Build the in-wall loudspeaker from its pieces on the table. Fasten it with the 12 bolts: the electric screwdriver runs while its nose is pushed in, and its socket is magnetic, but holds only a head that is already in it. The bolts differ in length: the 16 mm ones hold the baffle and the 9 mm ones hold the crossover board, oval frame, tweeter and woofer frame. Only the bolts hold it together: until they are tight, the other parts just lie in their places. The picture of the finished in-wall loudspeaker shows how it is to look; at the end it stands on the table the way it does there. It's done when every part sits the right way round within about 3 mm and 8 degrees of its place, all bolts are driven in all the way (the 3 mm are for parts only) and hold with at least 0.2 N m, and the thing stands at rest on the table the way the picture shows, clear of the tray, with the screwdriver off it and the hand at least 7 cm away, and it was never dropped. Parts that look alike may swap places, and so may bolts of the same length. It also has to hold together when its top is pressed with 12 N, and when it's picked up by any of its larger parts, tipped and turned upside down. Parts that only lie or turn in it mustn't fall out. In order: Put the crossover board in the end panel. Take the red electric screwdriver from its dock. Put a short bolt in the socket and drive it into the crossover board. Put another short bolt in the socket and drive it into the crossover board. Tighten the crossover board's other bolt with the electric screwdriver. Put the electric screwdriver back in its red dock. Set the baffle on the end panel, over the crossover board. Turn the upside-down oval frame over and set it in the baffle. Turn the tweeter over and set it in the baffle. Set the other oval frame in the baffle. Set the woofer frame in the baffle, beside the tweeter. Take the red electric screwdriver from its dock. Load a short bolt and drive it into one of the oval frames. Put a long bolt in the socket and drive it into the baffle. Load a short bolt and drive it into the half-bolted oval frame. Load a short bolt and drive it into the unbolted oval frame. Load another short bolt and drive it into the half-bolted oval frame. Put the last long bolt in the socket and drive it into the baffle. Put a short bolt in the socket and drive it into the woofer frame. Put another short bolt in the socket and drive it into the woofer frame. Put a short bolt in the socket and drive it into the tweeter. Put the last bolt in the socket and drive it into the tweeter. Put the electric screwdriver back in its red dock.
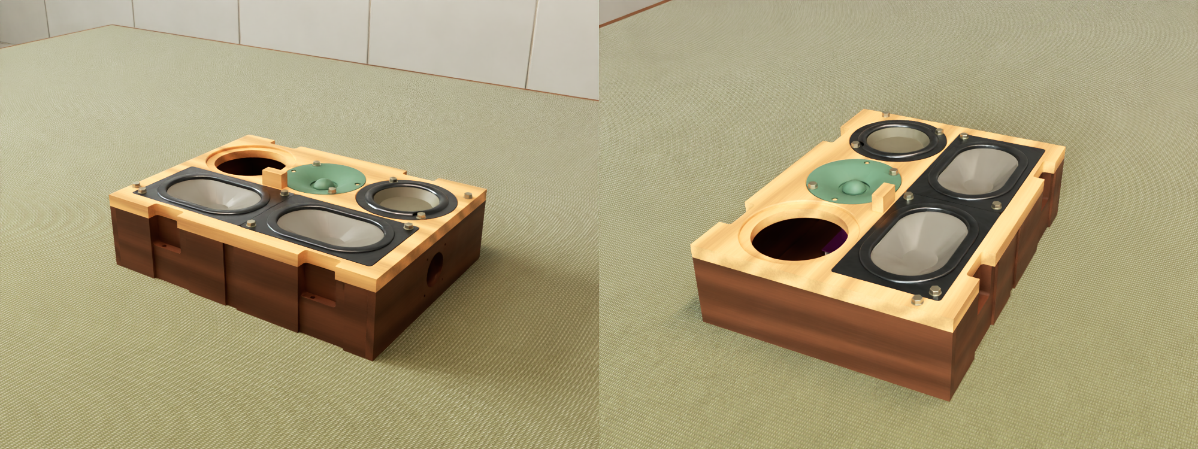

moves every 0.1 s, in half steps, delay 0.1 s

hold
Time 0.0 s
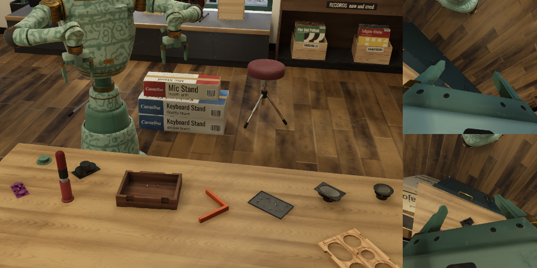C530 R364703719502600497588500548110e293657734 L469702778501600501586499550110e493658845

hold
R499500502
hold
L499498502
L499498502
hold
hold
R500498500
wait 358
L500500500
L499502497498498499500
L500504491495494497500
L500508487492492498500
L499510479490490497500e498502499
L499512475487488495500
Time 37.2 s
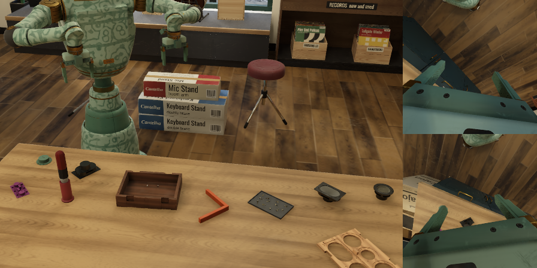C530 R364703719502600497588500548110e293657734 L469703776502600497584500554110e493659844

L501512467482486495500e499502497
L501516462479486496500
L503516454476484494500e499506497
L501514449471484494500
L500510444465486493500e497508496
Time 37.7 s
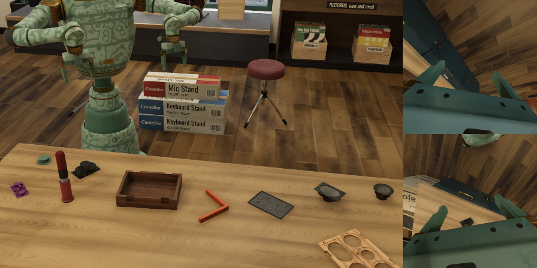C530 R364703719502600497588500548110e293657734 L470708766508598481576506564110e492660843

L496508437462488494500e496508498
L494504432458492494500e497510496
L490498427454496497500e497514496
L482490426452500498500e496516498
L471480425447506498500e495514497
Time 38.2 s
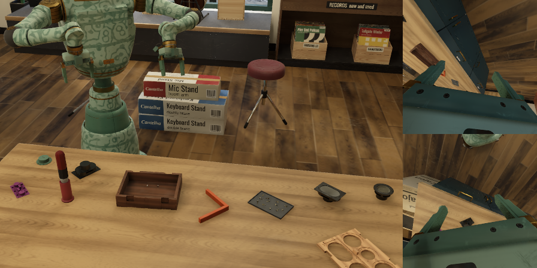C530 R364703719502600497588500548110e293657733 L468709749514585449572526564110e491663842

L458476429446512499500e495516497
L445470436445520501500e495518497
L430464444447528502500e495518497
L419458456447534502500e496516500
L439434466446534499500e501506507
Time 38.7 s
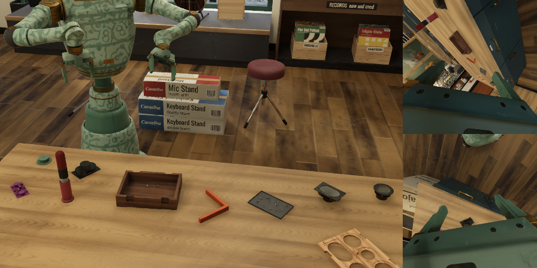C530 R364703719502600497588500548110e293657733 L455703731502554416579550534110e489667840

L469404477444534496500e511490519
L484392492447536493500e515480528
L480404508455542488500e514480530
L472422524464546484500
L455454540474552476500
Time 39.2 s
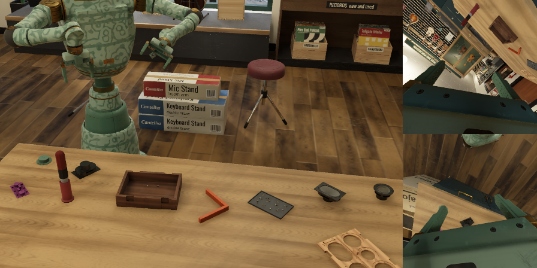C530 R364703719502600497588500548110e293657734 L447681728473515405585549483110e491664844

L435484552482558466500e508484515
L425514563490562459500e504486509
L432544571500562453500e504488506
L452562576506558449500e504488506
L474578581511552447500e504488506
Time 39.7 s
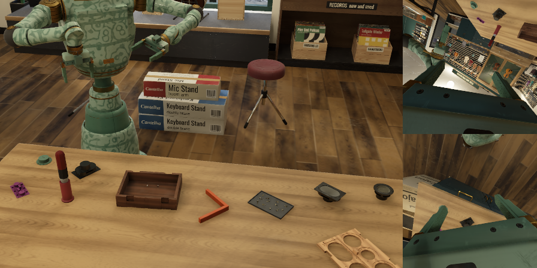C530 R364703719502600497588500548110e293657734 L431682742434522428575518437110e493660848

L497586580517546446500e504488506
L519588577522540444500e503488504
L537586573527532444500e503488504
L553580568528526445500e503488504
L566572563527520447500e502490501
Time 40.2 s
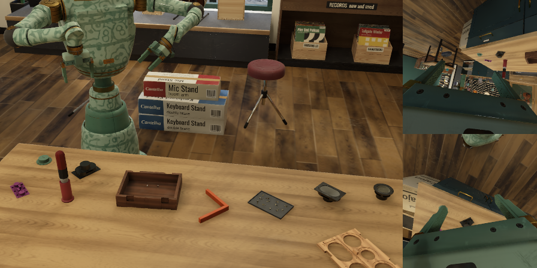C530 R364703719502600497588500548110e293657734 L436706763437568463550500414110e494657851

L576562557527514447500e501490503
L582552551526508450500e502490501
L582540547526504455500e502490501
L579530543525500456500e502492501
L576518537521496459500
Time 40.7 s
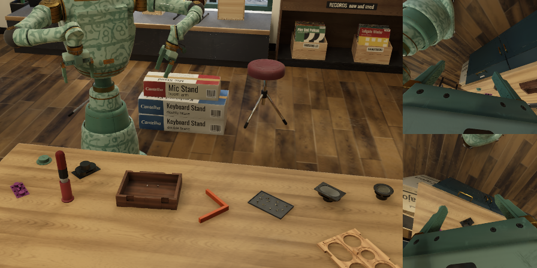C530 R364703719502600497588500548110e293657733 L454717775466592483544500410110e495656852

L569514533518496464500e500492500
L560508528516494470500
L551504524512494472500e500498500
L542500519509494478500
L533498515508496484500
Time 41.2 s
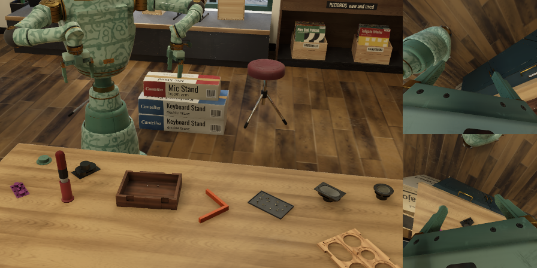C530 R364703719502600497588500548110e293657734 L470720782493600496548499412110e495654853

L524498510506496488500e500500500
L514500507
hold
L502498501501500498500
hold
